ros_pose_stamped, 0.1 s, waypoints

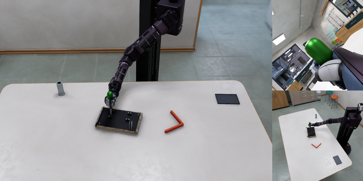R -9 -772 194, 83 -55 7, -56 -82 13, 0, tips 29 54 86, 17 31 57, 5 30 57, -8 26 54, -18 26 51. Base. Camera 568 -1790 1328, -30 69 -66, 91 41 1
pose: {position: {x: -0.0088, y: -0.7715, z: 0.1935}, orientation: {x: 0.663, y: -0.154, z: 0.686, w: 0.258}}
gripper: {position: 0.0000}
thumb: {thumb_x: 0.0295, thumb_y: 0.0538, thumb_z: 0.0863}
index: {index_x: 0.0166, index_y: 0.0308, index_z: 0.0574}
middle: {middle_x: 0.0046, middle_y: 0.0296, middle_z: 0.0573}
ring: {ring_x: -0.0081, ring_y: 0.0263, ring_z: 0.0538}
little: {little_x: -0.0184, little_y: 0.0256, little_z: 0.0513}
base: {forward: 0.0000, left: 0.0000, turn_left: 0.000}

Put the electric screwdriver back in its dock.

pose: {position: {x: -0.0090, y: -0.7715, z: 0.1906}, orientation: {x: 0.657, y: -0.155, z: 0.691, w: 0.259}}
thumb: {thumb_x: 0.0287, thumb_y: 0.0552, thumb_z: 0.0846}
index: {index_x: 0.0167, index_y: 0.0390, index_z: 0.0445}
middle: {middle_x: 0.0045, middle_y: 0.0398, middle_z: 0.0505}
ring: {ring_x: -0.0085, ring_y: 0.0367, ring_z: 0.0463}
little: {little_x: -0.0180, little_y: 0.0336, little_z: 0.0394}
base: {forward: 0.0003, left: 0.0008, turn_left: 0.001}
